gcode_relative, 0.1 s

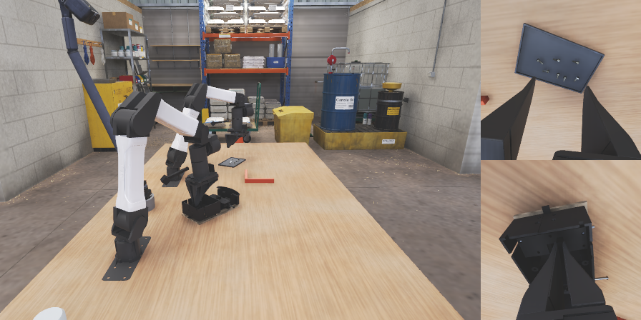R 213 -66 52, 9 4 -99, -71 71 -4, 7. L 318 553 103, 2 -1 -100, 30 95 0, 62. Camera 368 -1014 498, 0 96 -30, 100 -1 -1

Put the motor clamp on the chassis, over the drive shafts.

T1 G91 G1 X0.4 Y0.6 Z-0.3 A-0.7 B0.6 C0.2 S0.0
